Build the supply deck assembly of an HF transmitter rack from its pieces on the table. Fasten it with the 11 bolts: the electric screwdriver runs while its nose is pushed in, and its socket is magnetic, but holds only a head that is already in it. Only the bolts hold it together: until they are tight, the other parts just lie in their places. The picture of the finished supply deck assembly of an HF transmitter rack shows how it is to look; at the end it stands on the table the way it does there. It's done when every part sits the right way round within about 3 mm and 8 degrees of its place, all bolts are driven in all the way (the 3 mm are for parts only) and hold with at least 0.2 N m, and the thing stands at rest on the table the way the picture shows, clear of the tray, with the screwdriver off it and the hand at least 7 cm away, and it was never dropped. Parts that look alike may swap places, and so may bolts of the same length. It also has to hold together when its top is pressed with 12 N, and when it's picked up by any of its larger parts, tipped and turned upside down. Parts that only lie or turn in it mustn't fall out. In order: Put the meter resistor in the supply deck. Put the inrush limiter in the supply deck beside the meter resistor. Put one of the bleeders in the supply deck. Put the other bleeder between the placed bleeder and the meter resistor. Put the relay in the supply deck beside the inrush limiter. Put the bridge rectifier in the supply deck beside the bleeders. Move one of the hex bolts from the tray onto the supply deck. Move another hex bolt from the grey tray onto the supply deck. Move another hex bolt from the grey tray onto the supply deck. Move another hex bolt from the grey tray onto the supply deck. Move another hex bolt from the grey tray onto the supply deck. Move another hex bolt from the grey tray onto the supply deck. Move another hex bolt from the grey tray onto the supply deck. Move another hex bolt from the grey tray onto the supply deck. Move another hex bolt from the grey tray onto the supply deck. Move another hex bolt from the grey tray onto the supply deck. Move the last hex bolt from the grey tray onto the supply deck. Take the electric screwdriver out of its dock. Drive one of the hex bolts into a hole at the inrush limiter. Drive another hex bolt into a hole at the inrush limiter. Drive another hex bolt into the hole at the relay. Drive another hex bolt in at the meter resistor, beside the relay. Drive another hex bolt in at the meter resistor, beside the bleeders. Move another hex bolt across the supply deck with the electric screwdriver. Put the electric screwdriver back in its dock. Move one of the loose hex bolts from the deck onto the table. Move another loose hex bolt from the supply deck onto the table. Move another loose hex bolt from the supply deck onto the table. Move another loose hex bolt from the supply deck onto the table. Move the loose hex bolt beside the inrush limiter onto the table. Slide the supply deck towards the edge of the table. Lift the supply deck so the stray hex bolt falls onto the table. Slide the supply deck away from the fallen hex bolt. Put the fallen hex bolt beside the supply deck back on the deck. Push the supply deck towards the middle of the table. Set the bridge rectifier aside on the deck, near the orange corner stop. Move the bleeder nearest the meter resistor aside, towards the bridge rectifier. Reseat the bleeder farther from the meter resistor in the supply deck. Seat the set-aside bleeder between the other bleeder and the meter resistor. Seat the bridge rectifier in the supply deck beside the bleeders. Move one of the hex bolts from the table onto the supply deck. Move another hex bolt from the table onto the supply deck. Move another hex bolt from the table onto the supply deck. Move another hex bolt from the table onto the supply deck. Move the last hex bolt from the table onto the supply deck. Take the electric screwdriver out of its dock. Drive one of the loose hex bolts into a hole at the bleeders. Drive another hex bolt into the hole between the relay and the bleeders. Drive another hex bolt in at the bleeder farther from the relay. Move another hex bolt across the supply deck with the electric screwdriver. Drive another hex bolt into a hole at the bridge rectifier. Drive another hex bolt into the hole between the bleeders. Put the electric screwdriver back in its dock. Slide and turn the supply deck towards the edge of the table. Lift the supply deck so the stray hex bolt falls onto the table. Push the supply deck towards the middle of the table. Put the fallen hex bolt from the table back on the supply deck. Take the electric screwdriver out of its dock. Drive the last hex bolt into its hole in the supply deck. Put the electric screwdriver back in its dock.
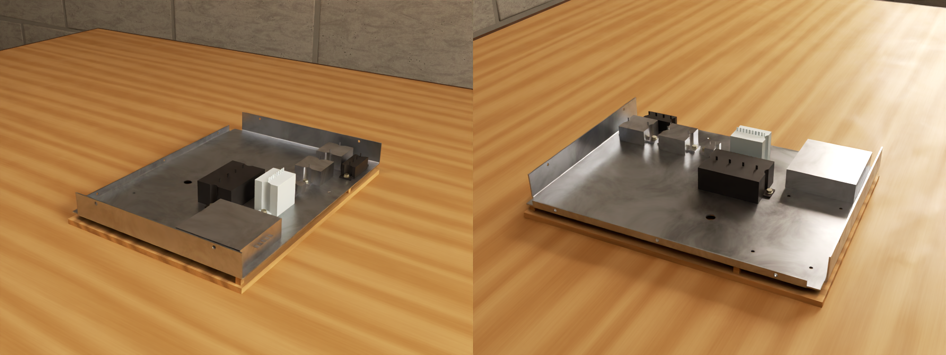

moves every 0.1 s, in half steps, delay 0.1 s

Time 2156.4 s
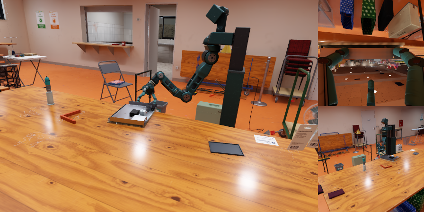C520 R481612581483552416579457457119t500432653i559534652m441534652e559613625

hold
Rt500504501i499500501
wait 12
Ri498499500
hold
hold
Ri498499501
hold
Rt500504501
hold
hold
hold
hold
hold
hold
hold
hold
Ri498499500
hold
hold
R500500487
R498500486
R498500478498496501500
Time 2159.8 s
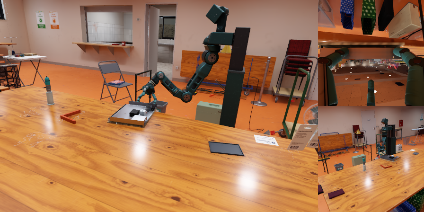C520 R482612581483552416579457457120t500432653i559534652m441534652e559613625

R497500474500496500500
R496500467500496500500
R496502461500498500500i497498501
R495502457500498500500
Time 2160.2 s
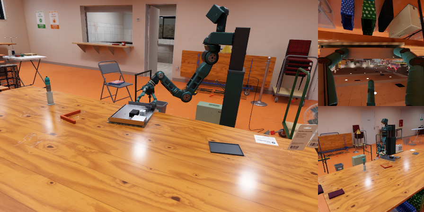C520 R481612579483554417579458456121t500431653i560535652m441534652e558612624

R496502454500496500500
R496502451500496500500i494496502
R494502453499496498500
R494500453499496498500i492496502
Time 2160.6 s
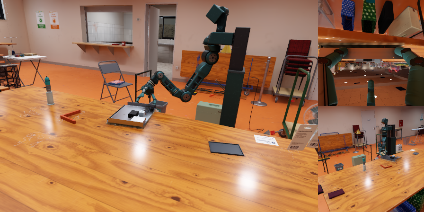C520 R480612575483557420579459454124t500430652i562536652m441534652e557611621

R494498453t500507501
R494500455500498500500t500508501i492495501
R494500461
R493500464500498500500t500509501
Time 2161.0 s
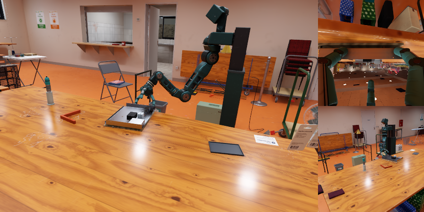C520 R479612567484559421579459454122t500429652i561535652m441534652e555610617

R493502464i493496501
R495500463i493496501
R495500463498498501500t500508501
R495500460500498500500t500508501
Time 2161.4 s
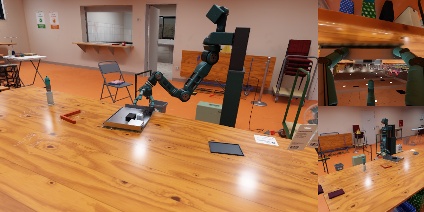C520 R478612562484560422579460453120t500431652i559534652m441534652e553608614

R495500460t500508501
R495500460500498500500t500508501
R496500464
R496500467
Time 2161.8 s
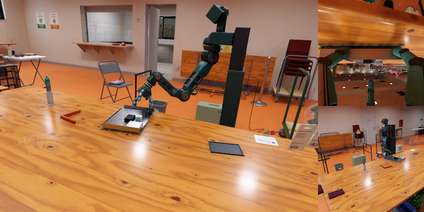C520 R477612557484562423579461452119t500432653i559534652m441534652e552607611

R496500470
R497500474498498501500
R498498478
R499498483497498500500i495497501
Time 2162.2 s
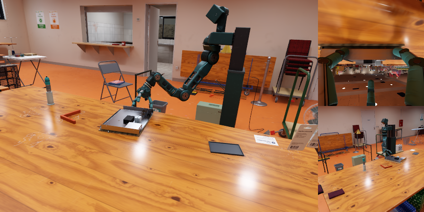C520 R476613553484563424579461452119t500433653i558534652m441534652e551605609

hold
Rt500506500
hold
Rt500505500
Rt500505501
Rt500504501i496498501
hold
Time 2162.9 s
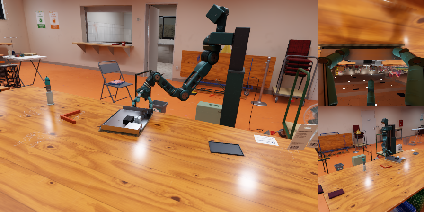C520 R476612553485563424578461452118t500433652i558534653m441534652e550605608

hold
Rt500503501
hold
Ri497498501
hold
Rt500502500
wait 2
R501498489t500501500i498499500
R501498492
R502498496
R501496502t500501501i499499501
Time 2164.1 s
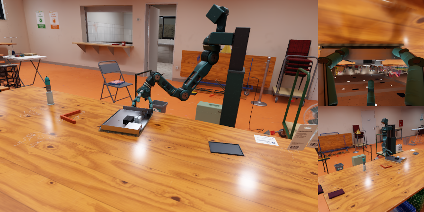C520 R476612552485563424579461452119t500432652i558533653m441534652e550605608

R502488509
R503478513
R503466516i501501499
R500454513t500499499i502501499
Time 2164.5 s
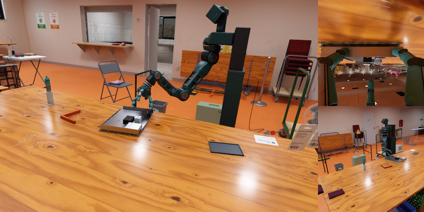C520 R476610554485562423579460453117t500433653i557533653m441534652e550605609

R499442511
R499432511
R498426507
R498422501
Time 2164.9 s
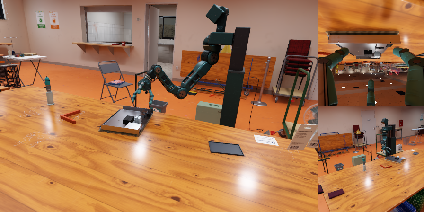C520 R476598556485562423579460453119t500432652i559534653m441534652e545601609

R497428500
R497438500
R499454498
R502470499
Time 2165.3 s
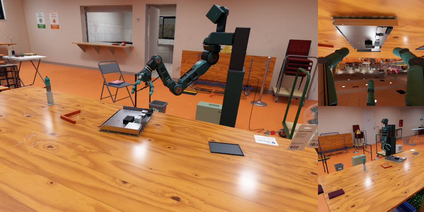C520 R476583557485562423579460453119t500432652i559534652m441534652e537593606

R503486497
R502494499
hold
hold
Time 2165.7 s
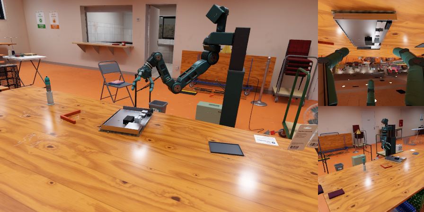C520 R476579556485562423579460453119t500432652i559534652m441534652e535591605

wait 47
R500498500
R500490500
R500480500e500480500
R500472500e503470500
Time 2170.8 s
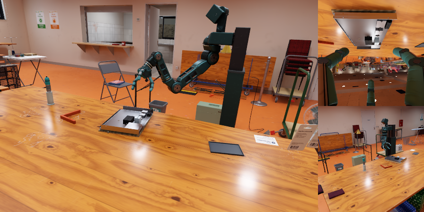C520 R476578556485562423579460453119t500432652i559534652m441534652e535590605

R501464502e503462500
R501458502e503458500
R500448500e502448499
R500442500e502440499
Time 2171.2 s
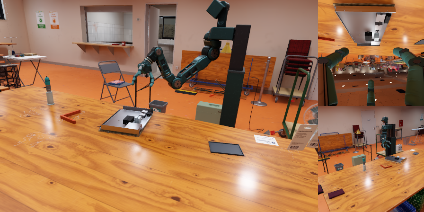C520 R476570557485562423579460453119t500432652i559534652m441534652e535582605

R500436500e503432500
R500430500e506426501
R500426500e510420502
R500424500e514414504
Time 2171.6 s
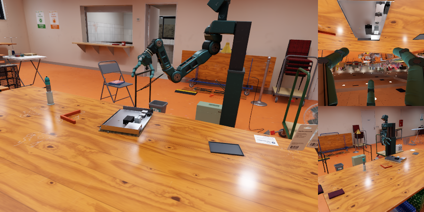C520 R476556556485562423579460453119t500432652i559534652m441534652e533570605

R500422500e521408506
R500422500e526404510
R500424500e532400510
R500426500e539400512
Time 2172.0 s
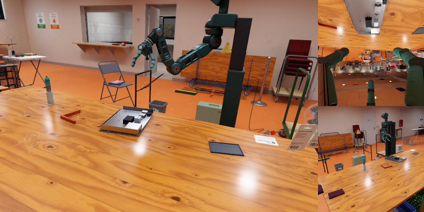C520 R476539556485562423579460453119t500432652i559534652m441534652e530556604

R500428500e544400515
R500434500e548402517
R500440500e552404519
R500446500e555410519
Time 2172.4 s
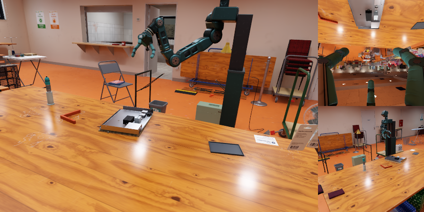C520 R476525556485562423579460453119t500432652i559534652m441534652e528542603

R501454502e558416520
R501460502e559422521
R501470502e559432521
R500478500e558442520
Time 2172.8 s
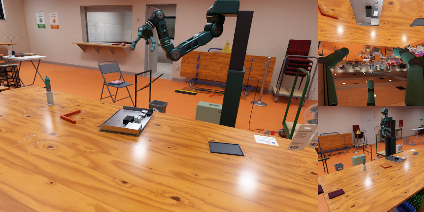C520 R476515557485562423579460453119t500432652i559534652m441534652e528532603

Re554454518
Re548464517
R500500500e540472514
Re532478510
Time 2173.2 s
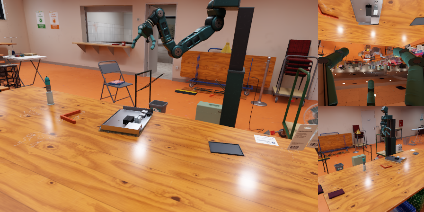C520 R476513556485562423579460453119t500432652i559534652m441534652e531527604

Re522484508
hold
hold
hold
